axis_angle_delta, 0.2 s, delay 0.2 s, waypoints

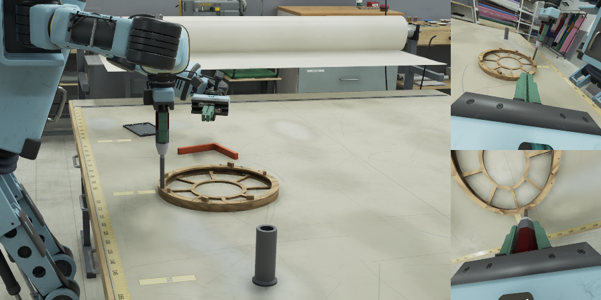R 323 -218 160, 0 -1 -100, -9 -100 1, 32. L 503 83 125, -36 -92 -15, -93 36 2, 2. Base. Camera 29 -1913 620, 25 93 -28, 97 -25 2

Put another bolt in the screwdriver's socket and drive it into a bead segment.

right position: 0.0 0.0 -0.4; rotation: 0.84 0.32 -0.43 0.4; gripper: 0.0
left position: -0.5 -2.4 -0.2; rotation: -0.62 -0.78 0.00 1.1; gripper: 0.0
base: 0.0 0.0 0.0
